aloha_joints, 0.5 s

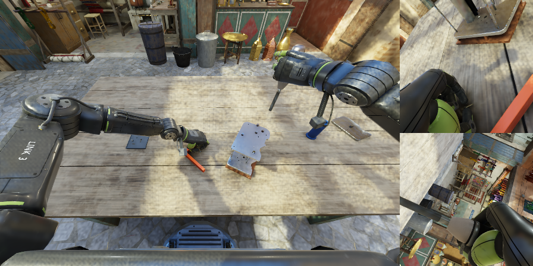R joints 60 69 -42 125 48 -49 -36, 549 -273 356, 89 -32 -32, 34 94 1, 0, tips 15 41 122, 21 47 124, 5 48 122, -12 47 122, -27 88 110. L joints 88 24 -123 91 84 -16 4, 478 3 -1, 2 -5 -100, -39 92 -6, 1, tips 17 -35 106, 18 -59 108, 6 -43 74, -10 -40 65, -21 -39 59. Torso joints 374. Base. Head 0 50. Camera 100 -2 578, 64 0 -77, 0 -100 0
[1.537, 0.428, -2.140, 1.593, 1.467, -0.284, 0.068, 0.01, 0.017, -0.035, 0.106, 0.018, -0.059, 0.108, 0.006, -0.043, 0.074, -0.010, -0.040, 0.065, -0.021, -0.039, 0.059, 1.050, 1.198, -0.734, 2.176, 0.829, -0.855, -0.628, 0.00, 0.015, 0.041, 0.122, 0.021, 0.047, 0.124, 0.005, 0.048, 0.122, -0.012, 0.047, 0.122, -0.027, 0.088, 0.110, 0.374, 0.000, 0.000, 0.000, 0.001, 0.872]

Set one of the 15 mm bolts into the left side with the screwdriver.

[1.504, 0.433, -2.110, 1.575, 1.465, -0.300, 0.041, 0.00, 0.017, -0.036, 0.106, 0.018, -0.059, 0.108, 0.006, -0.043, 0.074, -0.010, -0.040, 0.066, -0.021, -0.039, 0.059, 1.057, 1.195, -0.735, 2.172, 0.840, -0.862, -0.633, 0.00, 0.024, 0.064, 0.112, 0.018, 0.024, 0.110, 0.005, 0.046, 0.121, -0.012, 0.047, 0.122, -0.027, 0.088, 0.109, 0.373, 0.000, 0.000, 0.000, 0.001, 0.872]
